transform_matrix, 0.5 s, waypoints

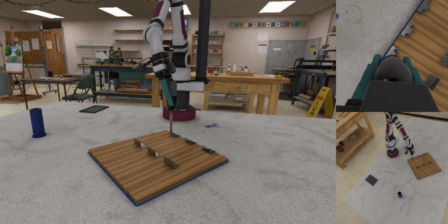R 294 19 141, 6 33 -94, 99 -17 0, 38. Camera 1015 151 295, -95 -20 -26, -21 98 2
matrix: 0.157 0.986 0.055 0.294 0.930 -0.166 0.327 0.019 0.332 0.000 -0.943 0.141; gripper: 0.038

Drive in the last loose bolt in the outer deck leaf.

matrix: 0.168 0.984 0.058 0.297 0.929 -0.178 0.324 0.018 0.329 0.000 -0.944 0.143; gripper: 0.028
